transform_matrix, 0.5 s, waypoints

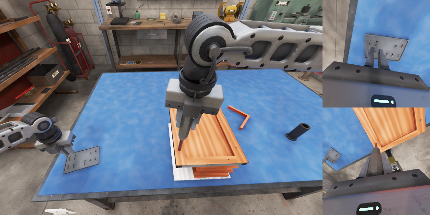R 334 -67 1090, 2 1 -100, -22 -98 -1, 29. L 383 410 822, -1 0 -100, 21 -98 0, 12. Base. Head 0 45. Camera 120 0 1365, 71 0 -71, 0 -100 0
right matrix: 0.976 -0.218 0.018 0.334 -0.218 -0.976 0.011 -0.067 0.015 -0.015 -1.000 1.090; gripper: 0.029
left matrix: 0.977 0.213 -0.007 0.383 0.213 -0.977 -0.002 0.410 -0.008 0.000 -1.000 0.822; gripper: 0.012
base: 0.000 0.000 0.000
head: -0.001 0.785

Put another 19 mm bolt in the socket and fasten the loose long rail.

right matrix: 0.976 -0.218 0.018 0.335 -0.219 -0.976 0.010 -0.068 0.016 -0.013 -1.000 1.085; gripper: 0.000
left matrix: 0.977 0.213 -0.008 0.381 0.213 -0.977 -0.002 0.410 -0.009 0.000 -1.000 0.798
head: -0.003 0.785
